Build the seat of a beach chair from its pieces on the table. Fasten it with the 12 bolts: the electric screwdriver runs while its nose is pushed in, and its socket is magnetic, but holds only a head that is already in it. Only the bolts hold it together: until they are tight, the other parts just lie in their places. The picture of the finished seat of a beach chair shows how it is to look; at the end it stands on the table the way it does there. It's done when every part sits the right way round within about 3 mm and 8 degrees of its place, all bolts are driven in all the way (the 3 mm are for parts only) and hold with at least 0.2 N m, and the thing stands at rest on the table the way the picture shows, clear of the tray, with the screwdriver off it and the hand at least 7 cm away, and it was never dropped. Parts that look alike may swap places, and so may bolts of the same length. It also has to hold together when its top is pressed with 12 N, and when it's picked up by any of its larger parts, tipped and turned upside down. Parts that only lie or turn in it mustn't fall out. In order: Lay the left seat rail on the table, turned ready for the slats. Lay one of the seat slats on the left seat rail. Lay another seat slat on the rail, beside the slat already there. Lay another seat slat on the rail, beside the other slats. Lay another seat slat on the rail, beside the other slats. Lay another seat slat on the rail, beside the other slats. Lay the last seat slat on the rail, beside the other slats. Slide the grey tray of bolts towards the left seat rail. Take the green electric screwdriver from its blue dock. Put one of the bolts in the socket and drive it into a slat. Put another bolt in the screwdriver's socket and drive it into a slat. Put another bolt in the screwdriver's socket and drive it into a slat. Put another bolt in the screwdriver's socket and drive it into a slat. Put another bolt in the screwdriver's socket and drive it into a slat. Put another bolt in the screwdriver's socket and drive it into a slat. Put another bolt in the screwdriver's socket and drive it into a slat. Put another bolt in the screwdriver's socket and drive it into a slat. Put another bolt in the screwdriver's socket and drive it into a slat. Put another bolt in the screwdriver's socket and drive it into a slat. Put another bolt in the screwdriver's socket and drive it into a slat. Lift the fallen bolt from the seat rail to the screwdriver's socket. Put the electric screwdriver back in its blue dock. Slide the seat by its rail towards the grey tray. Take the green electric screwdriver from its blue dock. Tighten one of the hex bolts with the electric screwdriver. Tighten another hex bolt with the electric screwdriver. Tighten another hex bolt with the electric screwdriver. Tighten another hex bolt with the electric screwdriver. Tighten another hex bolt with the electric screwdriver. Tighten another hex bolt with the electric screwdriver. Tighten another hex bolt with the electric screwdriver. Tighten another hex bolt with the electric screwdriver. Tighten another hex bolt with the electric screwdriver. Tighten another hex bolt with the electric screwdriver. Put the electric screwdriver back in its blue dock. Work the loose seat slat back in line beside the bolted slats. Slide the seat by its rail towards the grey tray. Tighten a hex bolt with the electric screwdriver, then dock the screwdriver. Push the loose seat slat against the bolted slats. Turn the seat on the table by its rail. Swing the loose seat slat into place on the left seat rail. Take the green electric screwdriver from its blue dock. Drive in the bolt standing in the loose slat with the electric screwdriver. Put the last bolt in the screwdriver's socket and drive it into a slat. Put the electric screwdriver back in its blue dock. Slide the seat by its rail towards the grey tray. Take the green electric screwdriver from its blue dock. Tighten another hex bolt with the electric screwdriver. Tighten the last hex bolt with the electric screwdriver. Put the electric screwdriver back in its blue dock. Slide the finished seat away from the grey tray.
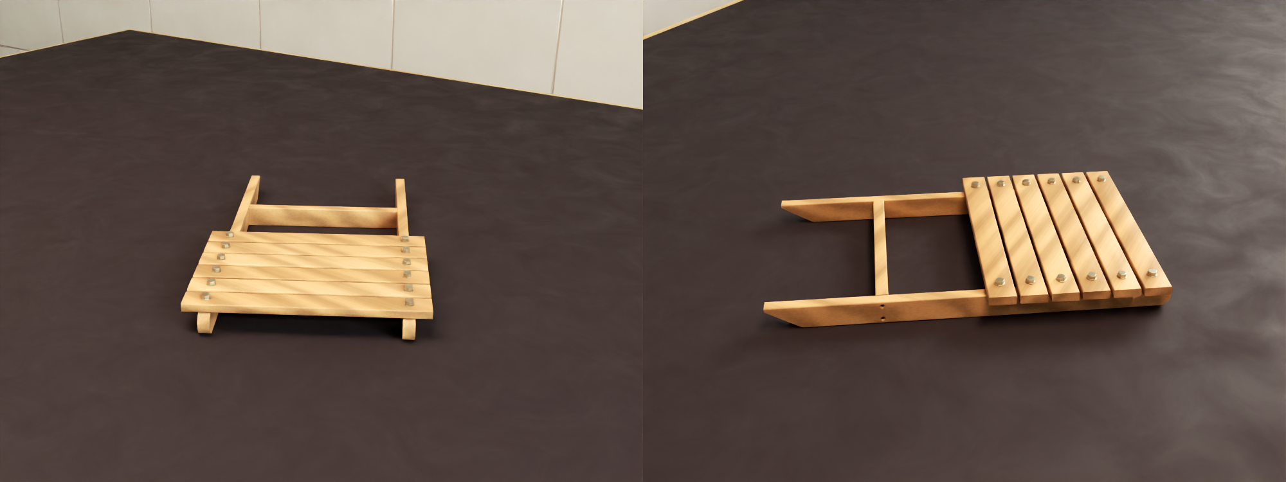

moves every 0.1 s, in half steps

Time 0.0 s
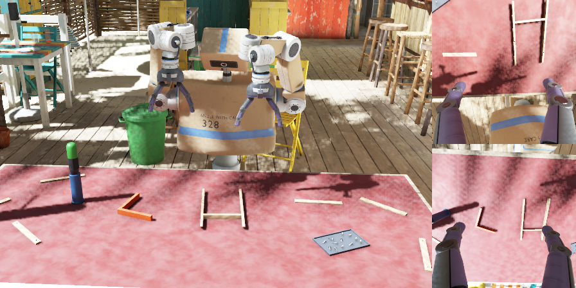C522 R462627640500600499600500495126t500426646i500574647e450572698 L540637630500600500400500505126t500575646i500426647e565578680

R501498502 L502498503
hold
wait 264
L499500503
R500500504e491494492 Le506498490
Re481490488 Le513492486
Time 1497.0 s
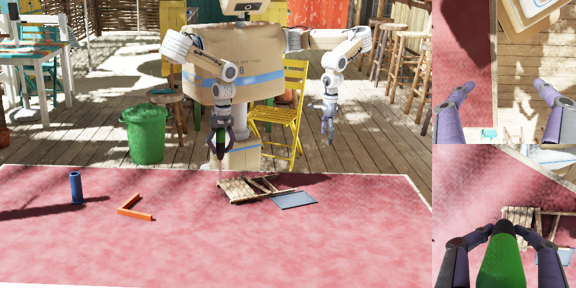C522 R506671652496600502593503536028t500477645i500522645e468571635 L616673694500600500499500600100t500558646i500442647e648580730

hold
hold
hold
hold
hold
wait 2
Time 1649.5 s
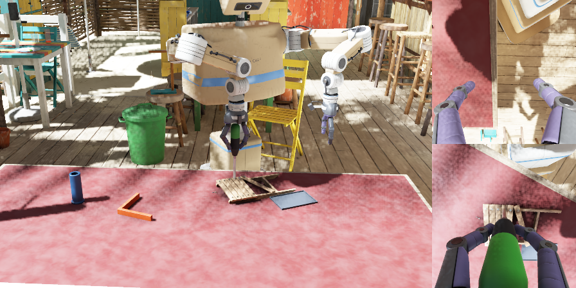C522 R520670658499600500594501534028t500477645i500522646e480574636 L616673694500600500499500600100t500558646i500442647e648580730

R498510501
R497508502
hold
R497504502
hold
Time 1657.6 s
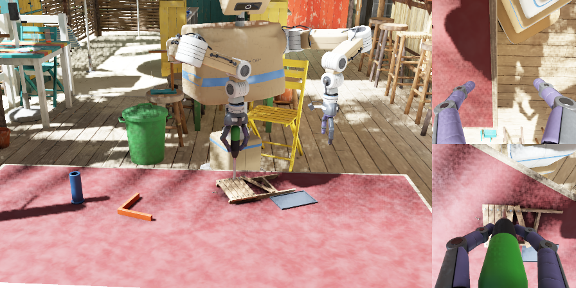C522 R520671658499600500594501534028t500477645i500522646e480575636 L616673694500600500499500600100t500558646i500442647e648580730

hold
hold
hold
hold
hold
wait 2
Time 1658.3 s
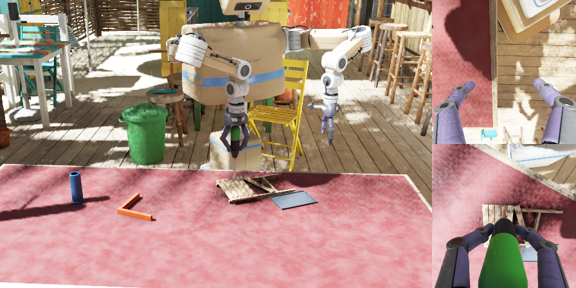C522 R520671658499600500594501534028t500477645i500522646e480575636 L616673694500600500499500600100t500558646i500442647e648580730

hold
hold
hold
hold
hold
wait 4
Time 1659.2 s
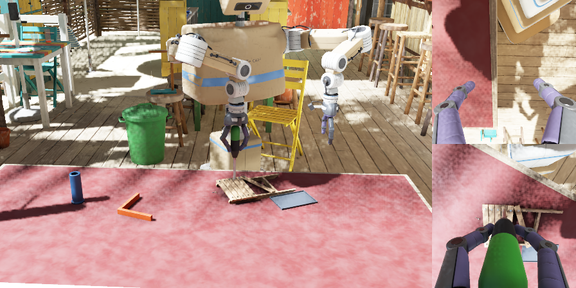C522 R520671658499600500594501534028t500477645i500522646e480575636 L616673694500600500499500600100t500558646i500442647e648580730

hold
hold
hold
hold
hold
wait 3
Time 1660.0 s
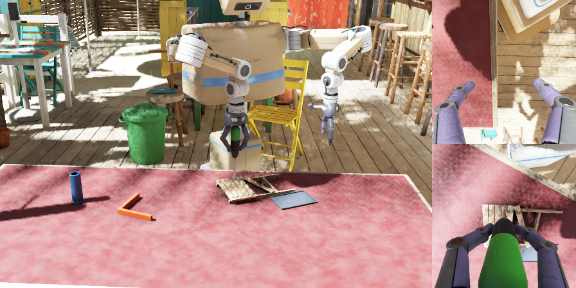C522 R520671658499600500594501534028t500477645i500522646e480575636 L616673694500600500499500600100t500558646i500442647e648580730

R497502502
R497496502
R496490500502500499500
R489492485513500495500
R482496469525500488500
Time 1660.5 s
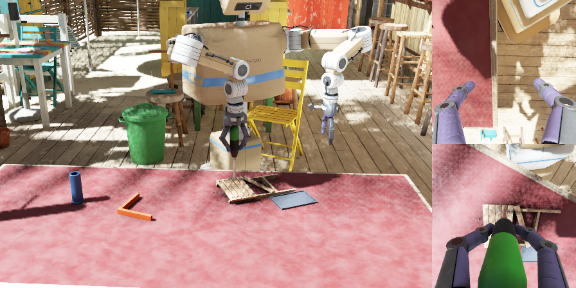C522 R519670656501600506594497534028t500477645i500522646e477575635 L616673694500600500499500600100t500558646i500442647e648580730

R478500457532500484500
R478502457534500483500e416520495
R478506457536500482500
R481510460532500484500
R487504473522500490500
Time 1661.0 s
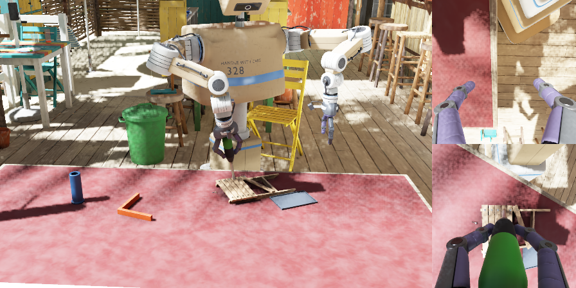C522 R514673646515592535592474529028t500477645i500522646e457581634 L616673694500600500499500600100t500558646i500442647e648580730

R493494492509500495500
R499484503
R501478506
R510480517490500506500
R522484534477500513500
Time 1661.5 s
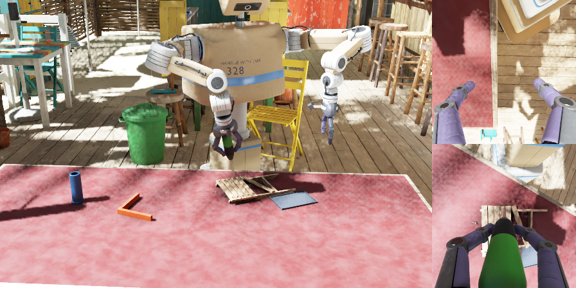C522 R515670647514593533592476530028t500477645i500522646e456580634 L616673694500600500499500600100t500558646i500442647e648580730

R533486548464500518500
R537484555455500522500
R533486553460500519500e616464514
R529488546471500514500
R523494535483500507500
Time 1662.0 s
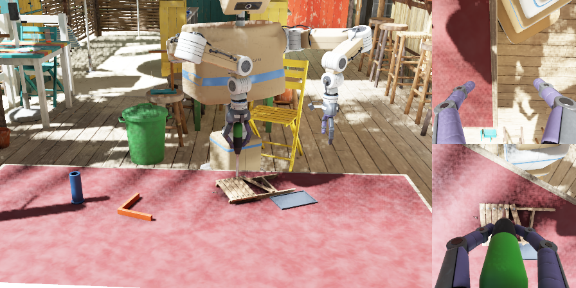C522 R523668658499600502594500534028t500477645i500522646e480572636 L616673694500600500499500600100t500558646i500442647e648579730

R515502526495500503500
R506502515
R501498506
hold
hold
hold
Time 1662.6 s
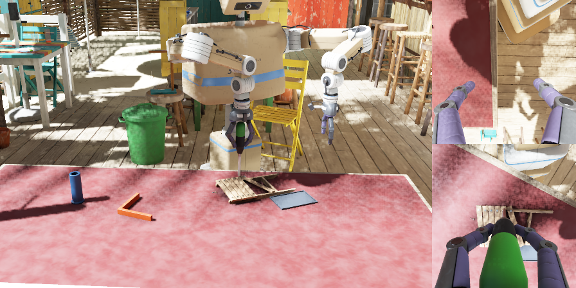C522 R525668661498600501594501534028t500477645i500522646e485573637 L616673694500600500499500600100t500558646i500442647e648579730

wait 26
R498496501
R499496494
R498496489
R498498492
R498498497
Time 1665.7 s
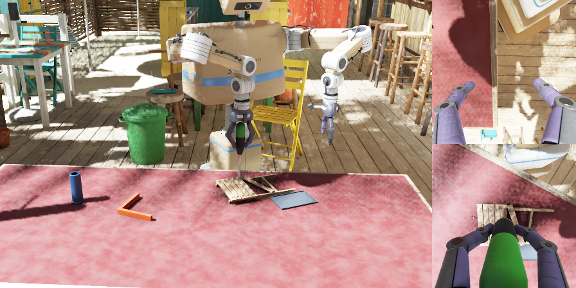C522 R525669659498600501594501534028t500477645i500522646e484573637 L616673694500600500499500600100t500558646i500442647e648579730

hold
R498498501
R498500501
R497502502
R497502502
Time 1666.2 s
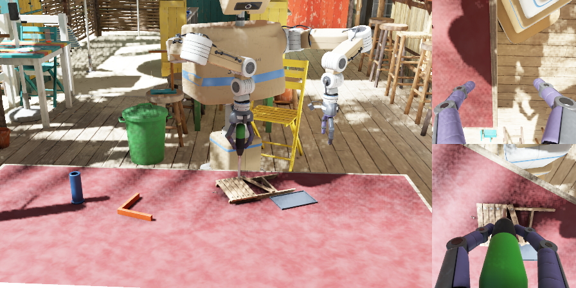C522 R525669659498600501594501534028t500477645i500522646e484574637 L616673694500600500499500600100t500558646i500442647e648579730

R497506502
R498510501
R498510501
hold
R497506502
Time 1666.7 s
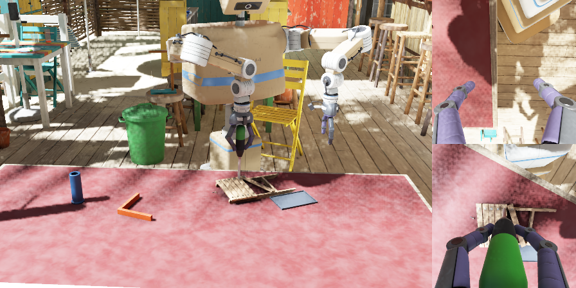C522 R525671659498600501594501534028t500477645i500522646e485575637 L616673694500600500499500600100t500558646i500442647e648579730

hold
hold
hold
hold
R498504504
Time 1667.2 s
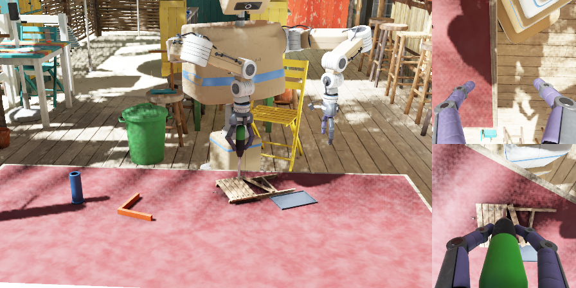C522 R525671659499600501594501534028t500477645i500522646e485575637 L616673694500600500499500600100t500558646i500442647e648579730

hold
hold
R497504502
hold
hold
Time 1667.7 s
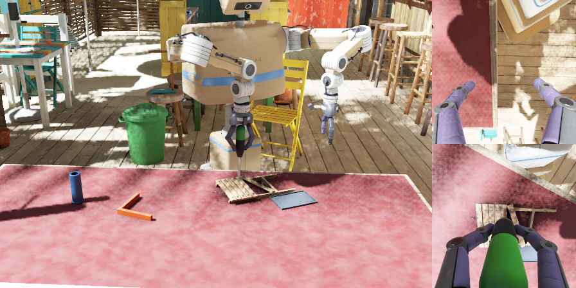C522 R525671659499600501594501534028t500477645i500522646e485575637 L616673694500600500499500600100t500558646i500442647e648579730

hold
hold
hold
hold
hold
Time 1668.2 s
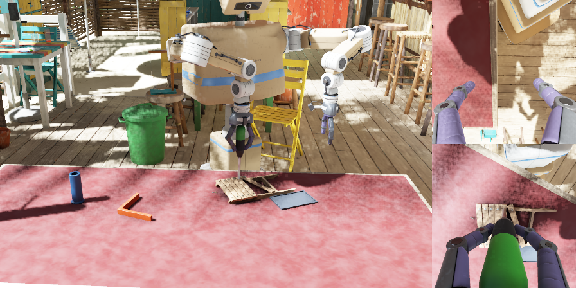C522 R525671659498600501594501534028t500477645i500522646e485575637 L616673694500600500499500600100t500558646i500442647e648579730

hold
hold
hold
hold
hold
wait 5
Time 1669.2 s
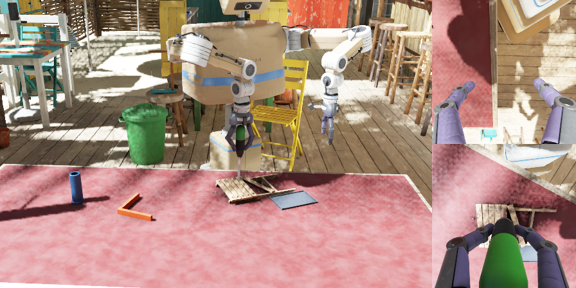C522 R525671659499600501594501534028t500477645i500522646e485575637 L616673694500600500499500600100t500558646i500442647e648579730

hold
hold
hold
hold
hold
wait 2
